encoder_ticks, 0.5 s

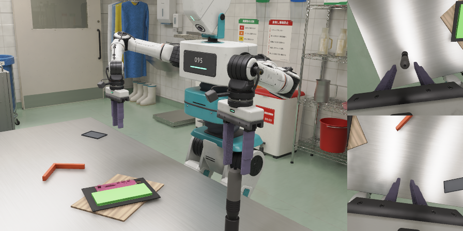R joints 113 56 -123 118 95 -72 57, 397 -258 899, 0 0 -100, 0 -100 0, 35. L joints 88 56 -65 48 73 -107 -19, 519 560 1009, -1 -1 -100, -14 -99 1, 62. Torso joints 362. Base. Camera 1233 1171 1400, -61 -75 -27, -78 63 1
3331,2685,647,3389,3128,1228,2701,35,3049,2683,1312,2589,2878,833,1832,62,362,0,0,2048

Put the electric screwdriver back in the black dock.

3331,2685,647,3389,3128,1228,2701,35,3131,2644,1313,2524,2838,772,1800,62,362,0,0,2048
